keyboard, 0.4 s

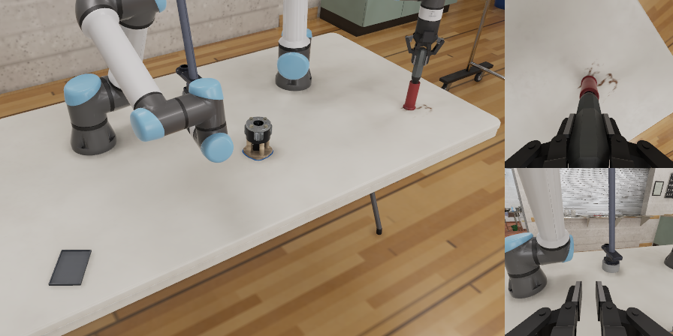R -172 744 1236, -35 17 92, 93 0 36, 17. L 612 780 1664, 0 100 -1, 99 0 -15, 32. Camera 985, 1 61 79, 100 -1 0

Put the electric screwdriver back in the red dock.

L> f9 w1 x10
